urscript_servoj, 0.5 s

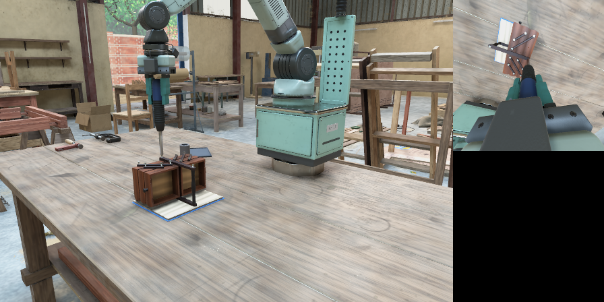R joints 6 33 -10 93 6 55 -50, 498 -150 287, 0 0 -100, 52 -85 0, 31. Camera 1030 668 389, -68 -69 -26, -71 70 -1
servoj([0.1111, 0.5684, -0.1752, 1.6312, 0.1110, 0.9513, -0.8741])
rq_move(171)

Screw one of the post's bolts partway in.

servoj([0.1120, 0.5665, -0.1747, 1.6306, 0.1118, 0.9534, -0.8753])
rq_move(254)
